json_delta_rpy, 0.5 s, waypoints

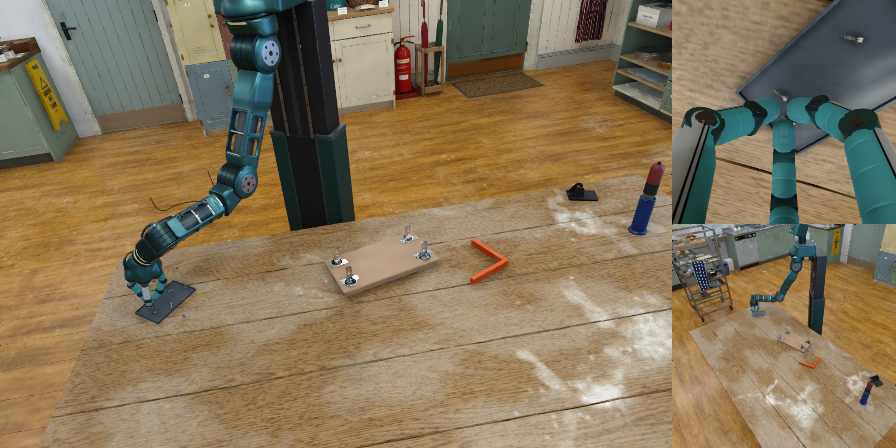R 519 -205 43, 5 -19 -98, -22 96 -19, 8, tips 0 -13 152, 10 6 152, -10 6 152. Base. Camera 1107 736 870, -72 -40 -56, -41 90 -11

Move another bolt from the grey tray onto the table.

{"arm": {"position": {"x": 3.8, "y": 0.5, "z": -5.6}, "rotation": {"roll": -0.9, "pitch": -0.1, "yaw": 1.7}, "grip": 0.08, "thumb": {"thumb_x": 0.0, "thumb_y": -1.1, "thumb_z": 0.5}, "index": {"index_x": 1.5, "index_y": 1.4, "index_z": 0.8}, "middle": {"middle_x": -1.8, "middle_y": 0.6, "middle_z": 0.8}}}
